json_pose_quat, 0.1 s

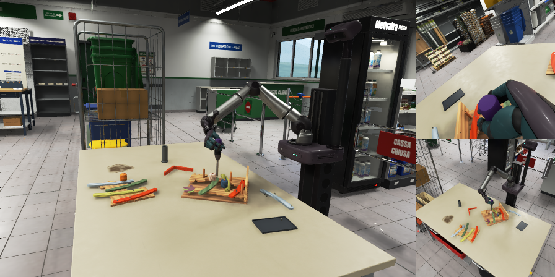R 573 17 208, -44 75 -50, 87 49 -3, 3, tips 15 38 123, 23 56 125, 6 55 124, -10 44 56, -22 42 51. Base. Camera 1203 1310 573, -38 -90 -22, -92 39 3
{"arm": {"position": [0.573, 0.017, 0.208], "rotation": [0.439, -0.443, -0.743, -0.242], "gripper": 0.003, "thumb": [0.015, 0.038, 0.123], "index": [0.023, 0.056, 0.125], "middle": [0.006, 0.055, 0.124], "ring": [-0.010, 0.044, 0.056], "little": [-0.022, 0.042, 0.051]}, "base": [0.000, 0.000, 0.000]}

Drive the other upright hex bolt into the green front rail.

{"arm": {"rotation": [0.439, -0.443, -0.744, -0.241], "gripper": 0.000, "thumb": [0.015, 0.045, 0.121], "index": [0.023, 0.053, 0.123], "middle": [0.006, 0.055, 0.123], "ring": [-0.011, 0.042, 0.056], "little": [-0.021, 0.041, 0.052]}}
